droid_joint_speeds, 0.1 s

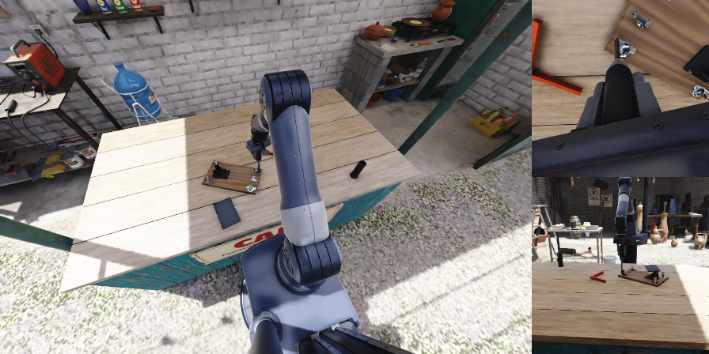R joints 3 52 79 4 40 -23, 597 -19 924, 15 4 -99, -29 96 0, 33. Torso joints 590. Base. Camera 9 131 1604, 54 -18 -82, -31 -95 0

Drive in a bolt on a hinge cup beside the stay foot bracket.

[0.00, 0.01, 0.00, 0.00, -0.01, 0.00, 1.00, 0.000, 0.000, 0.000, 0.00]
